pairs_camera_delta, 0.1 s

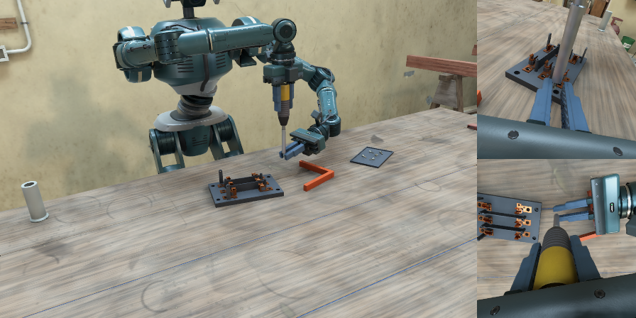R 131 -155 1089, 6 92 40, 81 -27 51, 35. L 146 -13 1159, -78 47 -41, -58 -29 76, 13. Base. Camera 529, -6 -92 -40

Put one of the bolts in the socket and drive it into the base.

R: position x=+0 y=-1 z=+0 rotation rx=+0.3 ry=+0.0 rz=-0.2 grip=-14 | L: position x=+0 y=+0 z=+0 rotation rx=-0.2 ry=+0.0 rz=+0.0 grip=+1 | base forward=+0 left=+0 turn_left=+0.0
